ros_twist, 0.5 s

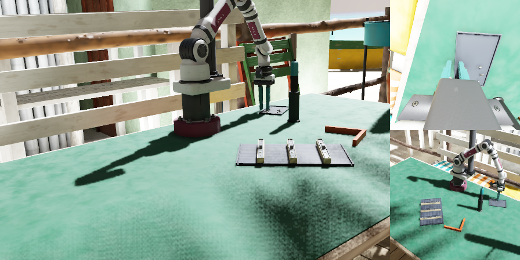R -50 400 16, 0 0 -100, 92 40 1, 17. Camera 1165 -850 396, -78 56 -26, 60 80 -5

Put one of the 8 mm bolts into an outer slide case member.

twist: {linear: {x: 0.001, y: 0.001, z: 0.019}, angular: {x: 0.00, y: 0.00, z: -0.03}}
gripper: {position: 0.009}
